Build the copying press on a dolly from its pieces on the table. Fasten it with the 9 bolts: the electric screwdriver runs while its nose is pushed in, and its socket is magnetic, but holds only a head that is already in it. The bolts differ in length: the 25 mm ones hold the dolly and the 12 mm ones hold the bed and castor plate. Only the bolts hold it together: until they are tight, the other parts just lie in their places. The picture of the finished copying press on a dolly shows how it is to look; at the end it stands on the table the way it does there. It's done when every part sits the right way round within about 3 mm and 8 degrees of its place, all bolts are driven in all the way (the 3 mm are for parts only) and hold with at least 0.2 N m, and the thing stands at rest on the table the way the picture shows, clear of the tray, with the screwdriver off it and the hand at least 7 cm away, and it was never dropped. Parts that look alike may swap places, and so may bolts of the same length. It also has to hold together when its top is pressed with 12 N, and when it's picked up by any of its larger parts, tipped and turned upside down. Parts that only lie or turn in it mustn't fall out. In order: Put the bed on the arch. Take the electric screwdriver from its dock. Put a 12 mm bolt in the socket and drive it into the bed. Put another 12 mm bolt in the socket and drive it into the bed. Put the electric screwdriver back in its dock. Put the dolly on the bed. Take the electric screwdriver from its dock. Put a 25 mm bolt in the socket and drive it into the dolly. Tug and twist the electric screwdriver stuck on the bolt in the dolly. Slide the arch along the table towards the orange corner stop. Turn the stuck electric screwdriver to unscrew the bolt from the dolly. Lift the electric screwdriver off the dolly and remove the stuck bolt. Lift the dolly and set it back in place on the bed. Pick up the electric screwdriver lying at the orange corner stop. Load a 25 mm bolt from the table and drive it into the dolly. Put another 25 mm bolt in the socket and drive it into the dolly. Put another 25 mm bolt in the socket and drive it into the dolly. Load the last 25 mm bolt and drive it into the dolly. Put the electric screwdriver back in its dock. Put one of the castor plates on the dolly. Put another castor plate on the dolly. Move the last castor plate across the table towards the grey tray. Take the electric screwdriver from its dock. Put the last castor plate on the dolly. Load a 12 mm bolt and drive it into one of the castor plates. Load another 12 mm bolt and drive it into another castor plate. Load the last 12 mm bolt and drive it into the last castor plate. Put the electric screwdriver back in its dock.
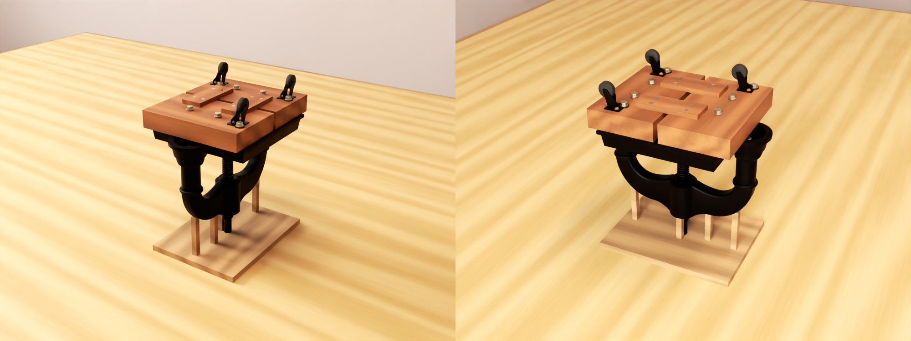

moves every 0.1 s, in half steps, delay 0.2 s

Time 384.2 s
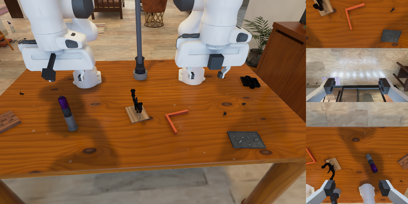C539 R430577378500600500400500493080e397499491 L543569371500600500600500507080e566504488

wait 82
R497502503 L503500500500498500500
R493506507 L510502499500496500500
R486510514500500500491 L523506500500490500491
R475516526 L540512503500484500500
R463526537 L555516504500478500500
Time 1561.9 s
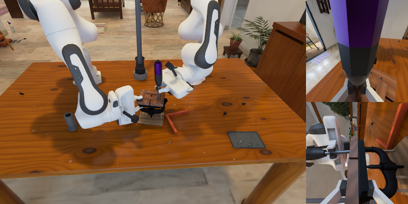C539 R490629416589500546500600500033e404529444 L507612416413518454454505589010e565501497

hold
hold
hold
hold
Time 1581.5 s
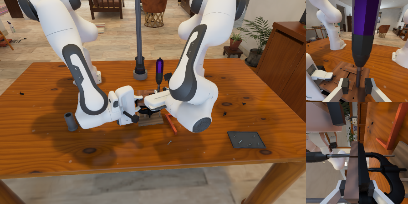C539 R490629416589500546500600500034e404529444 L510612415457515589590499544028e566532453

hold
hold
hold
hold
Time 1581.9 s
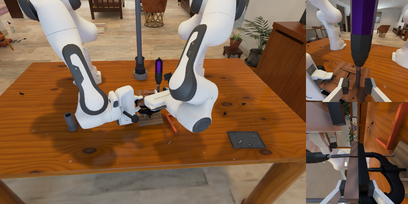C539 R490629416589500546500600500034e404529444 L510612415457515589590499544028e566532453

hold
hold
hold
hold
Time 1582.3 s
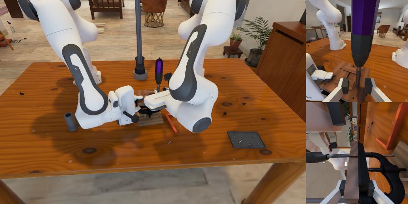C539 R490629416589500546500600500034e404529444 L510612415457515589590499544028e566532453

hold
hold
hold
hold
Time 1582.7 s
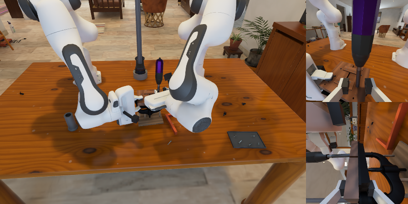C539 R490629416589500546500600500034e404529444 L510612415457515589590499544028e566532453

hold
hold
hold
hold
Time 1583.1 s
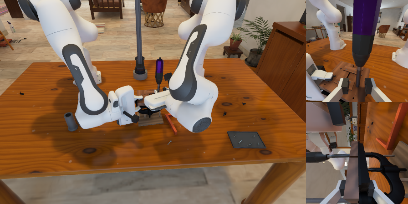C539 R490629416589500546500600500034e404529444 L510612415457515589590499544028e566532453

hold
hold
hold
hold
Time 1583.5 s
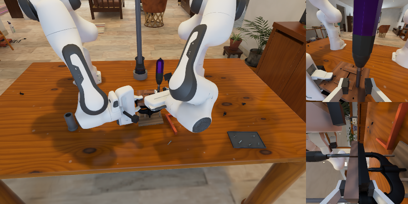C539 R490629416589500546500600500034e404529444 L510612415457515589590499544028e566532453

hold
hold
hold
hold
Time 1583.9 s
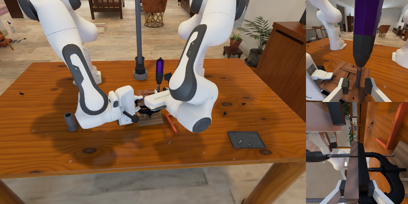C539 R490629416589500546500600500034e404529444 L510612415457515589590499544028e566532453

hold
hold
hold
hold
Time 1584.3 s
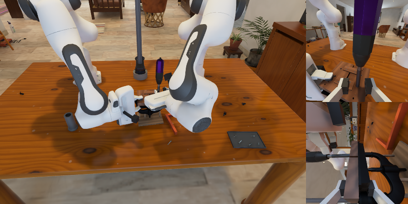C539 R490629416589500546500600500034e404529444 L510612415457515589590499544028e566532453

hold
hold
hold
hold
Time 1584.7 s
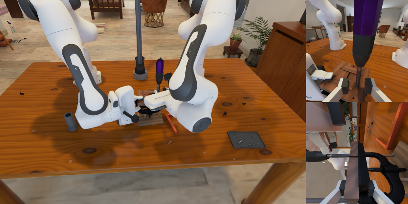C539 R490629416589500546500600500034e404529444 L510612415457515589590499544028e566532453

hold
hold
hold
hold
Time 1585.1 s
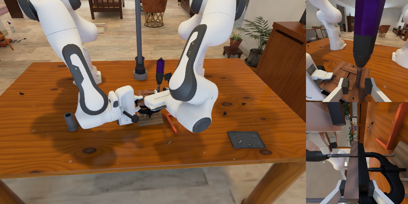C539 R490629416589500546500600500034e404529444 L510612415457515589590499544028e566532453

hold
hold
hold
hold
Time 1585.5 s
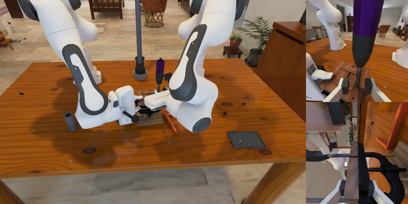C539 R490629416589500546500600500034e404529444 L510612415457515589590499544028e566532453

hold
hold
hold
hold
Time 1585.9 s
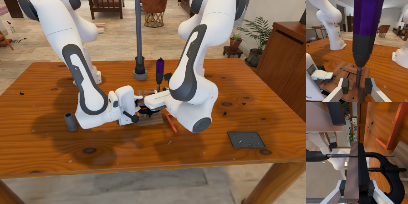C539 R490629416589500546500600500034e404529444 L510612415457515589590499544028e566532453

hold
hold
hold
hold
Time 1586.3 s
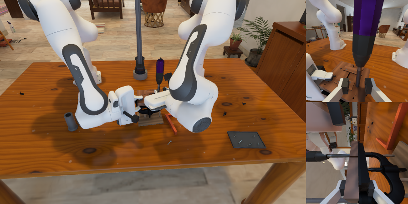C539 R490629416589500546500600500034e404529444 L510612415457515589590499544028e566532453

hold
hold
hold
hold
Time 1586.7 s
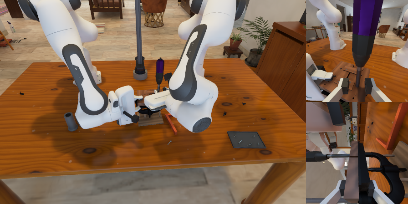C539 R490629416589500546500600500034e404529444 L510612415457515589590499544028e566532453

hold
hold
hold
hold
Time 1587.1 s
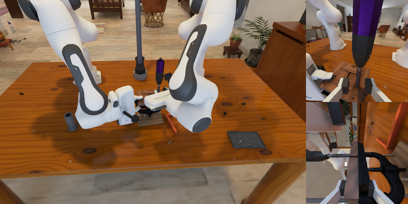C539 R490629416589500546500600500034e404529444 L510612415457515589590499544028e566532453

hold
hold
hold
hold
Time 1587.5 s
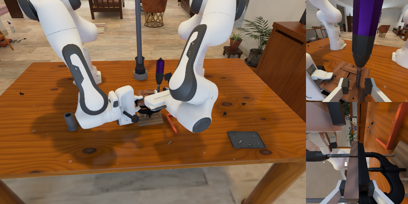C539 R490629416589500546500600500034e404529444 L510612415457515589590499544028e566532453

hold
hold
hold
hold
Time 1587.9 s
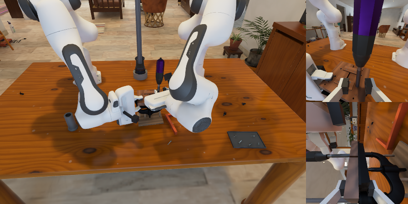C539 R490629416589500546500600500034e404529444 L510612415457515589590499544028e566532453

hold
hold
hold
hold
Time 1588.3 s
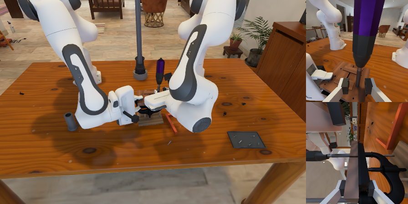C539 R490629416589500546500600500034e404529444 L510612415457515589590499544028e566532453

hold
hold
hold
hold
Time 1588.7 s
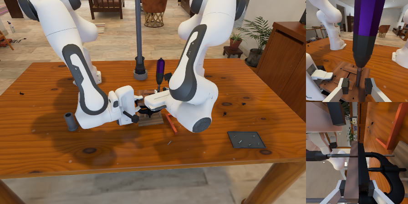C539 R490629416589500546500600500034e404529444 L510612415457515589590499544028e566532453

hold
hold
hold
hold
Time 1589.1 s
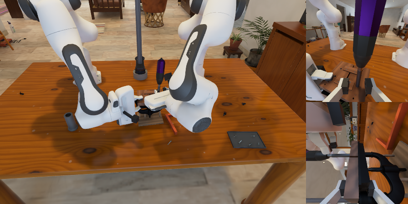C539 R490629416589500546500600500034e404529444 L510612415457515589590499544028e566532453

hold
hold
hold
hold
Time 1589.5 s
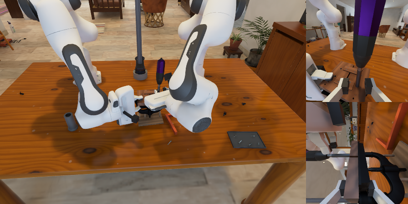C539 R490629416589500546500600500034e404529444 L510612415457515589590499544028e566532453

hold
hold
hold
hold
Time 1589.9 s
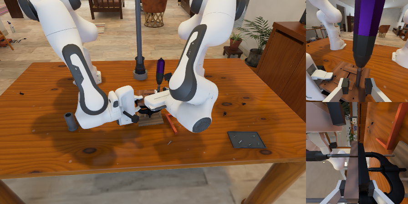C539 R490629416589500546500600500034e404529444 L510612415457515589590499544028e566532453

hold
hold
hold
hold
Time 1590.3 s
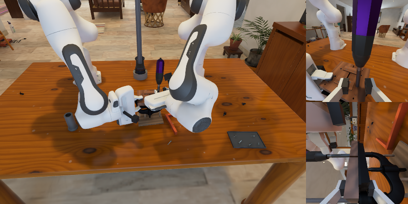C539 R490629416589500546500600500034e404529444 L510612415457515589590499544028e566532453

hold
hold
hold
hold
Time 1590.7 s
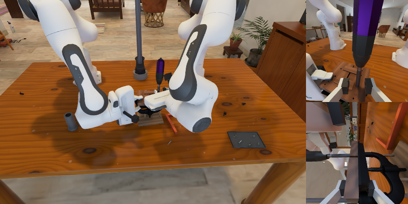C539 R490629416589500546500600500034e404529444 L510612415457515589590499544028e566532453

hold
hold
hold
hold
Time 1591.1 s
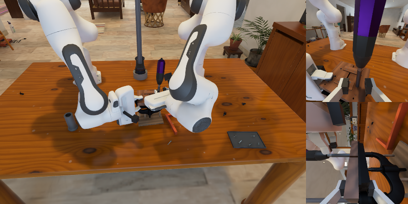C539 R490629416589500546500600500034e404529444 L510612415457515589590499544028e566532453

hold
hold
hold
hold
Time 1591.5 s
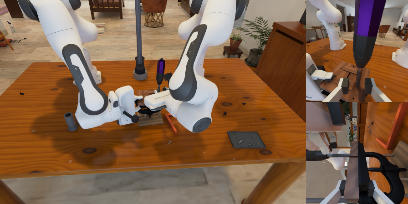C539 R490629416589500546500600500034e404529444 L510612415457515589590499544028e566532453

hold
hold
hold
hold
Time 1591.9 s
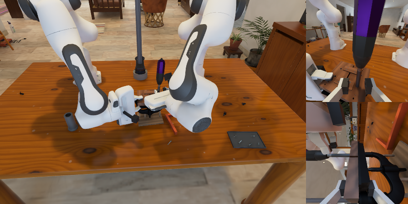C539 R490629416589500546500600500034e404529444 L510612415457515589590499544028e566532453

hold
hold
hold
hold
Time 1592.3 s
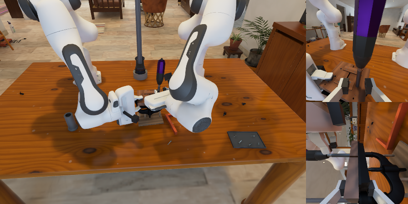C539 R490629416589500546500600500034e404529444 L510612415457515589590499544028e566532453

hold
hold
hold
R501500501500500500510 L500500500500500500505
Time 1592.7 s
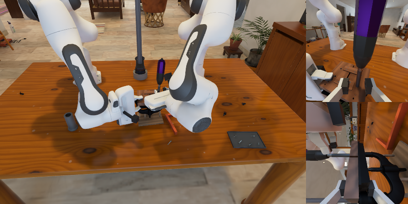C539 R490629416589500546500600500034e404529444 L510612415457515589590499544028e566532453

L499500504499500501500
L499500507499500504500
R500500500 L499500513499500507497
L500500517497500509500
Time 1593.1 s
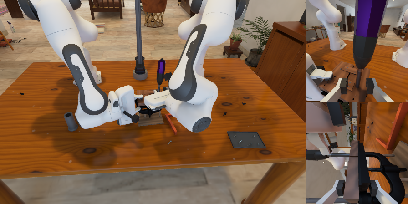C539 R490629416589500546500600500044e404529444 L510612416457515589590501544033e566531453

L497500520496500507500
L496502518499500504500
R503500491 L493502518500500503500
R507500482 L492502517
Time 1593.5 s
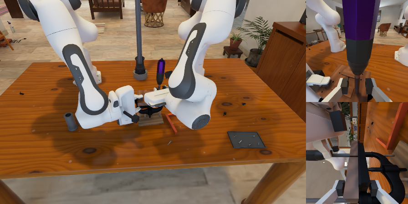C539 R490629416589500546500600500044e404529444 L509612420456514589590506544030e567529455

R510500479 L493500513
R510500482 L496500507
R507500490
R503500497500500500460 L499500501
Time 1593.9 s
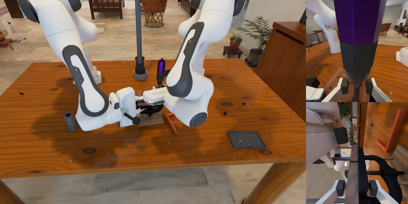C539 R492629412589500546500600500044e405531443 L508612423456514589590507544030e566528456

R500500500500500500460
R499498499500500500460
R500498500500500500461
R500500500
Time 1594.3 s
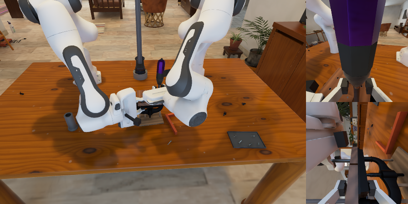C539 R492629412589500546500600500034e405531442 L508612423456514589590507544030e566528456

hold
hold
hold
hold
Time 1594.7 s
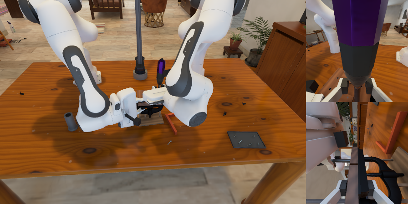C539 R492629412589500546500600500034e405531442 L508612423456514589590507544030e566528456

hold
hold
hold
hold
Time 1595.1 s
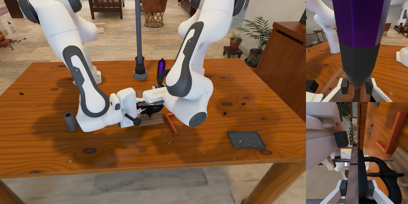C539 R492629412589500546500600500034e405531442 L508612423456514589590507544030e566528456

hold
hold
hold
hold
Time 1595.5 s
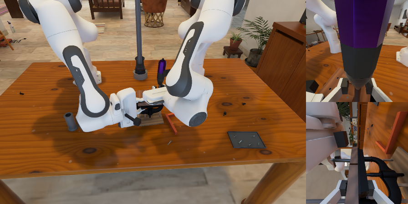C539 R492629412589500546500600500034e405531442 L508612423456514589590507544030e566528456

hold
hold
hold
hold
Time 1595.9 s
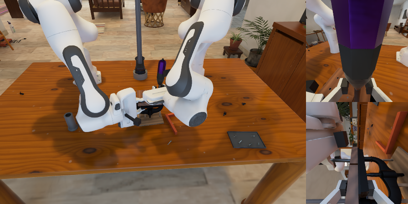C539 R492629412589500546500600500034e405531442 L508612423456514589590507544030e566528456

hold
hold
hold
hold
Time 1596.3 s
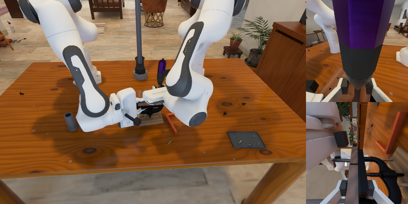C539 R492629412589500546500600500034e405531442 L508612423456514589590507544030e566528456

hold
hold
hold
hold
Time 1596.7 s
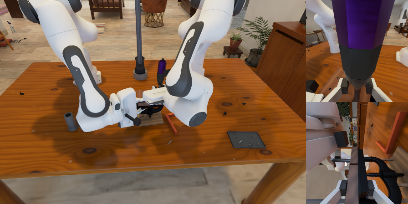C539 R492629412589500546500600500034e405531442 L508612423456514589590507544030e566528456

hold
hold
hold
hold
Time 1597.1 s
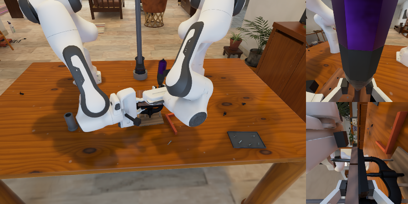C539 R492629412589500546500600500034e405531442 L508612423456514589590507544030e566528456

hold
hold
hold
hold
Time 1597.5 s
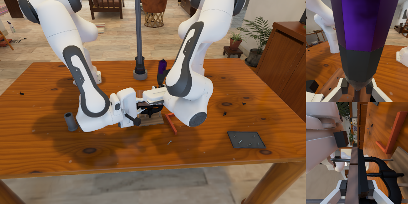C539 R492629412589500546500600500034e405531442 L508612423456514589590507544030e566528456

hold
hold
hold
hold
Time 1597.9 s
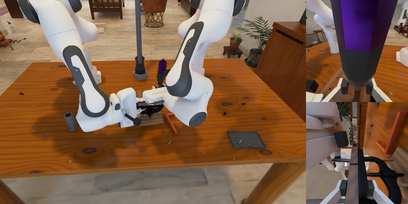C539 R492629412589500546500600500034e405531442 L508612423456514589590507544030e566528456

hold
hold
hold
hold
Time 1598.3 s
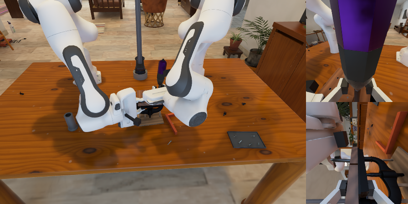C539 R492629412589500546500600500034e405531442 L508612423456514589590507544030e566528456

hold
hold
hold
hold
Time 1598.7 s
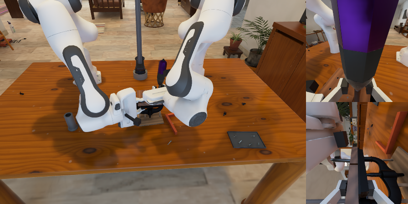C539 R492629412589500546500600500034e405531442 L508612423456514589590507544030e566528456

hold
hold
hold
hold
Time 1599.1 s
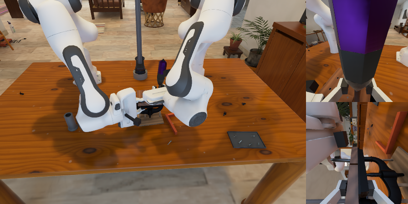C539 R492629412589500546500600500034e405531442 L508612423456514589590507544030e566528456

hold
L500500500500500500470
hold
hold
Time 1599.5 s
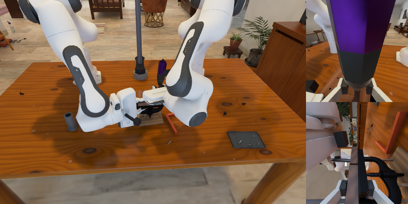C539 R492629412589500546500600500034e405531442 L508612423456514589590507544030e566528456

hold
hold
hold
L503500500
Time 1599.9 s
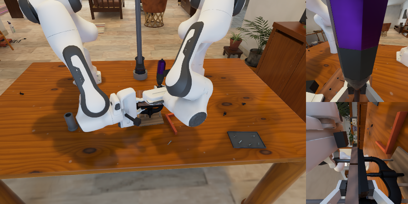C539 R492629412589500546500600500034e405531442 L507612423456514589590507544011e566528456

L501500499500492497500
L501500499499484499500
L500500497500476497500
L500500497500468497500
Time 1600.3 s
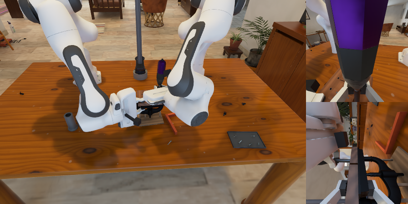C539 R492629412589500546500600500034e405531443 L507612423451513586587507549010e567526457

L500500497500464497500
L499500499500460500500
L501500499501464499500
L500500497500462497500
